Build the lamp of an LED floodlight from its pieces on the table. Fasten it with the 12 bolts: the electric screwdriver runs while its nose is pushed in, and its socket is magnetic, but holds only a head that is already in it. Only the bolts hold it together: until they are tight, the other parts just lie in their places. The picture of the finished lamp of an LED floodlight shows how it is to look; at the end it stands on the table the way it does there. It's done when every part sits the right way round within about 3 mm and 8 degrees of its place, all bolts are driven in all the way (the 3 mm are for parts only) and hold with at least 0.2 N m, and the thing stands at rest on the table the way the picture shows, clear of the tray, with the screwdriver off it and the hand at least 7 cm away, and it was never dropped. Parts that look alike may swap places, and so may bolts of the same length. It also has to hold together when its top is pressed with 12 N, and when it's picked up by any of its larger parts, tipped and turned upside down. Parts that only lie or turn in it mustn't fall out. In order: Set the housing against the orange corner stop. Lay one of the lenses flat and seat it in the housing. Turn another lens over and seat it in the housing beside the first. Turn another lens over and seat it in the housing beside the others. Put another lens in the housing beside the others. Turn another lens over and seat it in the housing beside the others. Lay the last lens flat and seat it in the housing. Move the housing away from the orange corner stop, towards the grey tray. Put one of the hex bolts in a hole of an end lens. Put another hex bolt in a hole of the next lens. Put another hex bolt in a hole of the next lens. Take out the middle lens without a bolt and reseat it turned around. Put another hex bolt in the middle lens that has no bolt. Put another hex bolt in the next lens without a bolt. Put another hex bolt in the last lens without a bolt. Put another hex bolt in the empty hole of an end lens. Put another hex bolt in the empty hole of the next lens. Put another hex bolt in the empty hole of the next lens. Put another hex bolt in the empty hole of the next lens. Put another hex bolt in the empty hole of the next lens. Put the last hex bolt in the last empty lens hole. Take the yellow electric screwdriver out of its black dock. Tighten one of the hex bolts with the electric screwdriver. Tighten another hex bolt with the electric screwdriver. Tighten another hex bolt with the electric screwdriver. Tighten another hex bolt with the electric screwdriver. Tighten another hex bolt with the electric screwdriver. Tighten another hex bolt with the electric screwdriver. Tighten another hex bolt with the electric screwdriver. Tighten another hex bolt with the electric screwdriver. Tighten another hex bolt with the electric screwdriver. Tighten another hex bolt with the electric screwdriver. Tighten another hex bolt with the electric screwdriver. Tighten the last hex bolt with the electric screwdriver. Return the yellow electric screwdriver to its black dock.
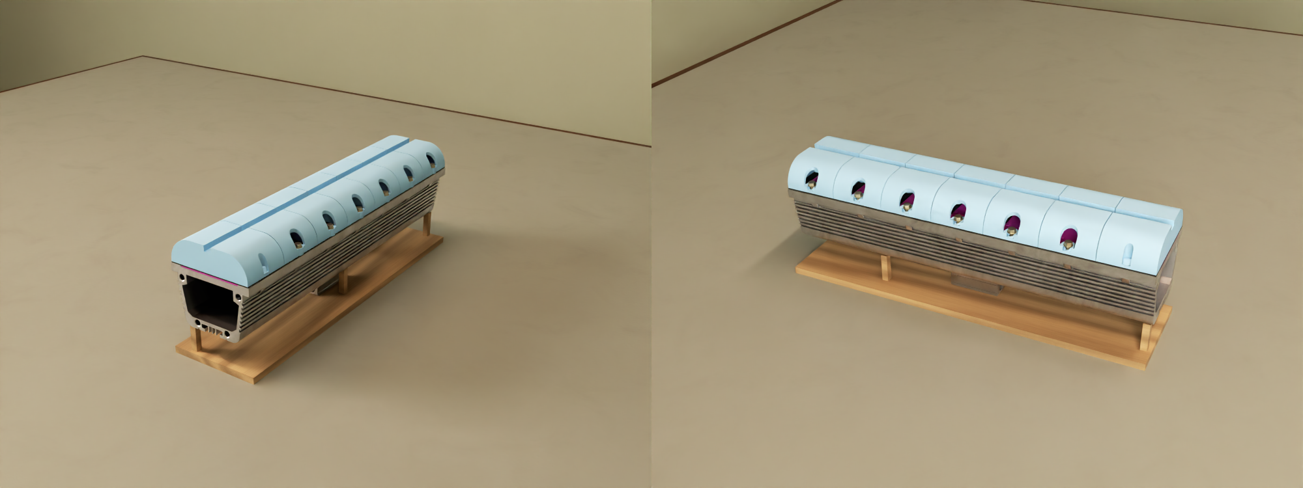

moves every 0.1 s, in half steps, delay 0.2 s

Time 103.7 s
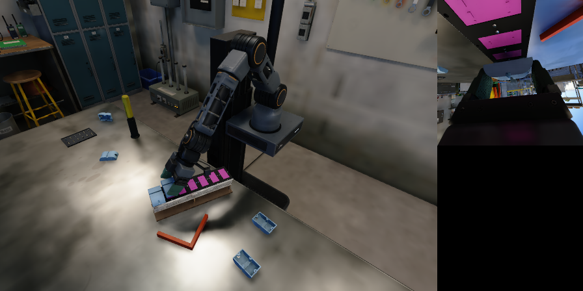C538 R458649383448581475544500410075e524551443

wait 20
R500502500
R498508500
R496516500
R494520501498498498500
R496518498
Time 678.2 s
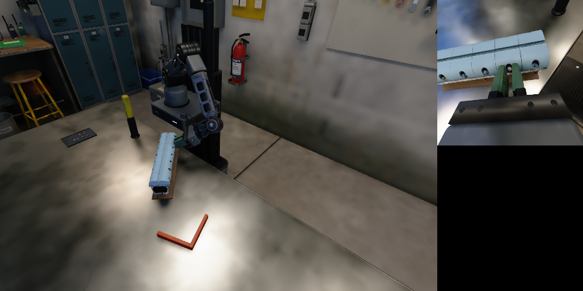C538 R453656453413549495494500600011e467574509

hold
hold
hold
hold
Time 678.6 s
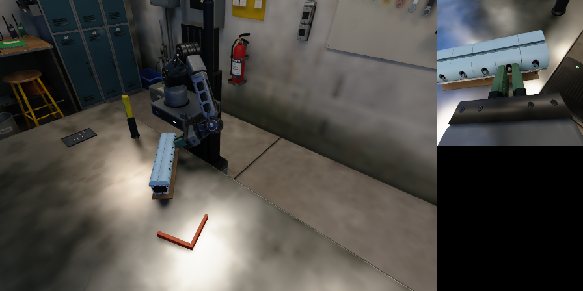C538 R453656453413549495494500600011e467574509

hold
hold
hold
hold
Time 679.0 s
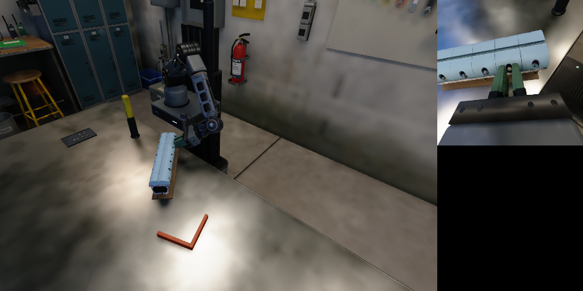C538 R453656453413549495494500600011e467574509

hold
hold
hold
hold
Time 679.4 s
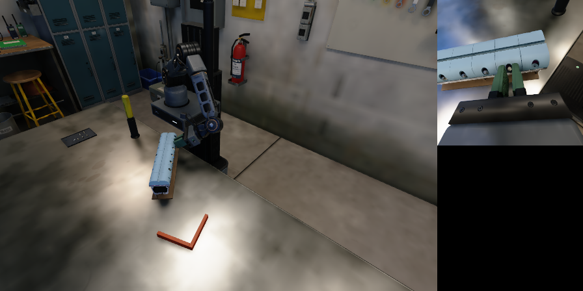C538 R453656453413549495494500600011e467574509

hold
hold
hold
hold
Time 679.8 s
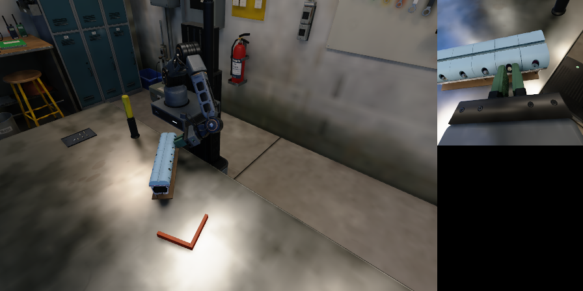C538 R453656453413549495494500600011e467574509

R502490501
R504478501
R494462506501502496500
R474446509500506493500
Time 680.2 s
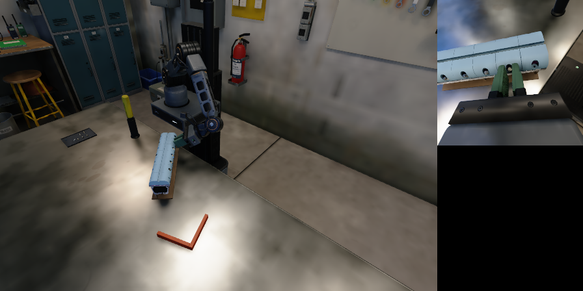C538 R454654453413549495494500600011e467572510

R458432513499508490500
R448424516499510490500
R441424521501512488500
R435428522501514488500
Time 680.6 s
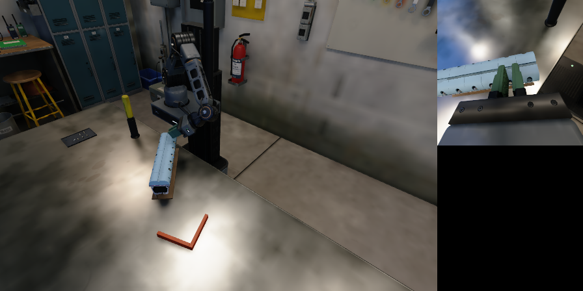C538 R446640456416555499500501600011e459562517

R430434523499514487500
R425442522498514484500
R418450525498516484500
R416458528498516484500
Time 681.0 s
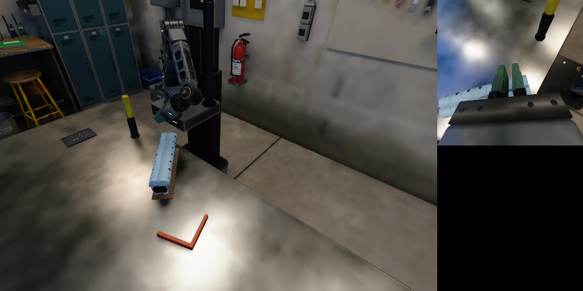C538 R430625461423564507510501600011e447552528

R414464529497518483500
R411470530497518483500
R406480529497518483500
R408488530495518482500
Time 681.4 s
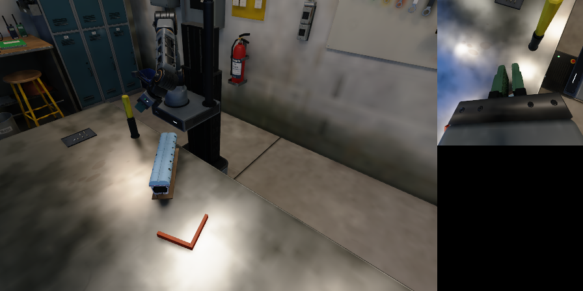C538 R410617467434573515523500597011e438547537

R406496529493518481500
R406504529494518484500
R407514527494518484500
R410522527492516483500
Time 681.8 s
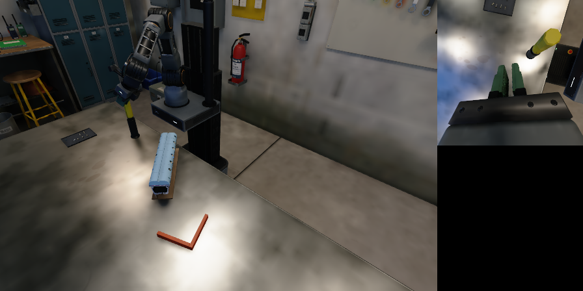C538 R390616474447582520536500593011e432545541

R412530528491516484500
R414536529493516486500
R417544527492516487500
R416550526492516487500
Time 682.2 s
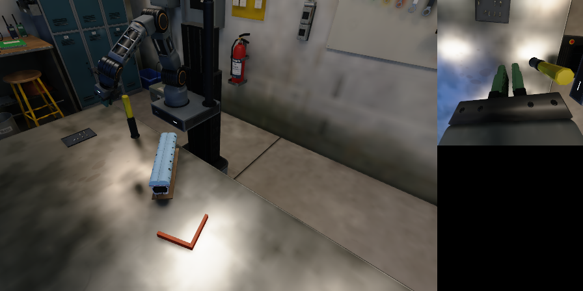C538 R370623480461589521548500588011e424547540

R420554526492516487500
R424558524491514489500
R427564523491514489500
R430568523491514489500
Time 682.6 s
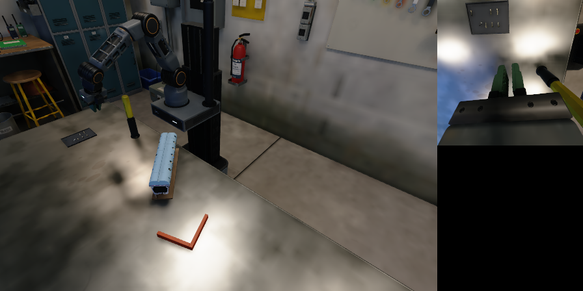C538 R352634486472594519558500582011e413551536

R436572520492512490500
R442576519493510493500
R444584516493510493500
R448586513493510493500
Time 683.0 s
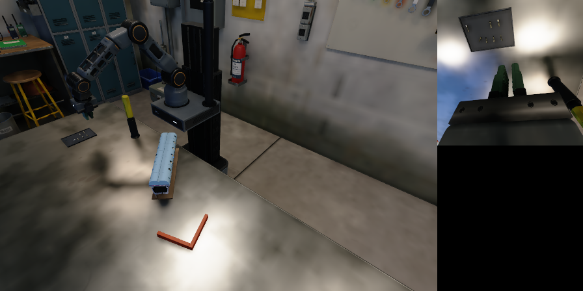C538 R337650491482597516566500576011e400559532

R453582512493508493500
R458576513493508496500
R466558511495506497500
R478538507497504498500
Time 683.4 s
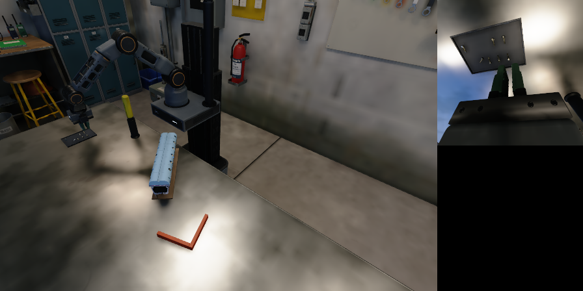C538 R326668494488599512571500571011e388570529

R492518502498502499500
hold
R500500500
hold
